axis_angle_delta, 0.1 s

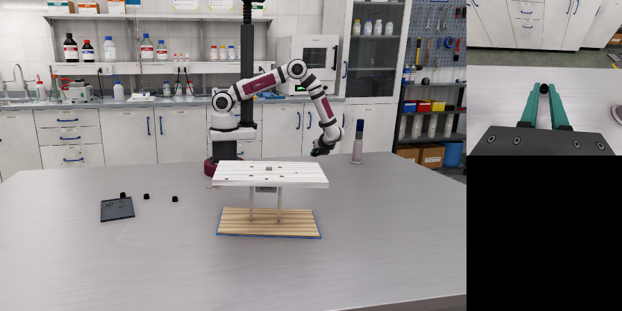R -65 423 40, -83 7 -56, 9 100 0, 18. Camera 1274 -168 449, -95 15 -28, 16 99 -1

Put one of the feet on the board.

position: 2.7 1.1 1.0; rotation: 0.00 0.00 -1.00 4.0; gripper: 0.0
